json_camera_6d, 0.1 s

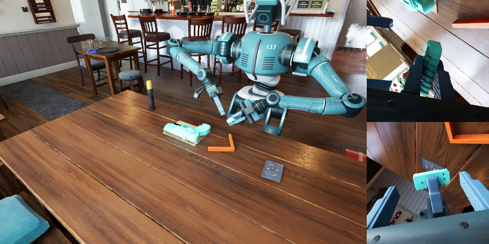R 187 -53 1038, 38 90 -21, 24 12 96, 90. L 230 -3 1026, -86 47 20, 40 87 -29, 16. Base. Camera 1443, -3 -86 -51
{"right": {"position": [0.187, -0.053, 1.038], "rotation": [-0.895, 0.412, 0.171, 0.240, 0.124, 0.963], "gripper": 0.090}, "left": {"position": [0.230, -0.003, 1.026], "rotation": [0.312, 0.165, 0.936, 0.405, 0.868, -0.288], "gripper": 0.016}, "base": [0.000, 0.000, 0.000]}

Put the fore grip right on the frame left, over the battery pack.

{"right": {"position": [0.187, -0.053, 1.039], "rotation": [-0.895, 0.412, 0.170, 0.240, 0.124, 0.963], "gripper": 0.090}, "left": {"position": [0.212, -0.009, 1.027], "rotation": [0.241, 0.107, 0.965, 0.395, 0.897, -0.198], "gripper": 0.000}, "base": [0.000, 0.000, 0.000]}
